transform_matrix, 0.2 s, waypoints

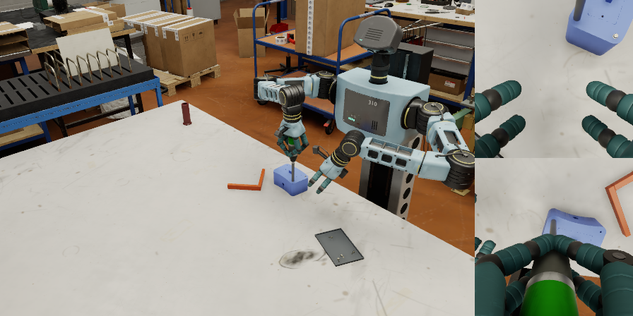R 438 -59 193, -6 -3 -100, 17 -99 2, 0, tips 20 -5 125, 19 5 126, -19 11 129, -19 -15 130. L 429 55 105, 14 -48 -87, -96 -28 0, 54, tips 19 35 118, 19 -35 118, -19 -35 117, -19 35 118. Base. Camera 1353 833 929, -52 -69 -51, -78 63 -6
right matrix: 0.984 0.170 -0.059 0.438 0.168 -0.985 -0.034 -0.059 -0.064 0.023 -0.998 0.193; gripper: 0.000; thumb: 0.020 -0.005 0.125; index: 0.019 0.005 0.126; middle: -0.019 0.011 0.129; ring: -0.019 -0.015 0.130
left matrix: 0.240 -0.961 0.141 0.429 -0.833 -0.278 -0.478 0.055 0.498 -0.003 -0.867 0.105; gripper: 0.054; thumb: 0.019 0.035 0.118; index: 0.019 -0.035 0.118; middle: -0.019 -0.035 0.117; ring: -0.019 0.035 0.118
base: 0.000 0.000 0.000

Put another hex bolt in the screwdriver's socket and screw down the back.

right matrix: 0.979 0.171 -0.109 0.443 0.165 -0.984 -0.068 -0.056 -0.119 0.049 -0.992 0.180; thumb: 0.018 0.010 0.117; index: 0.019 -0.022 0.107; middle: -0.019 -0.023 0.104; ring: -0.019 0.022 0.104
left matrix: 0.240 -0.961 0.139 0.430 -0.833 -0.278 -0.478 0.055 0.498 -0.001 -0.867 0.105; index: 0.019 -0.035 0.117; ring: -0.019 0.036 0.118
